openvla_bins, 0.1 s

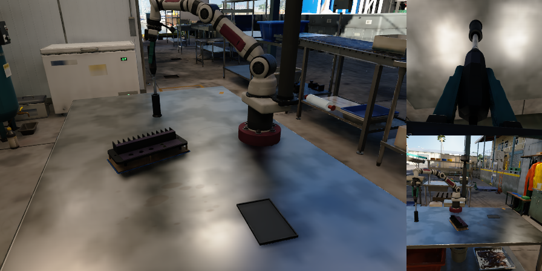R -245 -355 1340, -17 91 39, 3 40 -92, 33. Camera 480, -2 -92 -40

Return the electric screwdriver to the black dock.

128 130 129 128 128 128 0
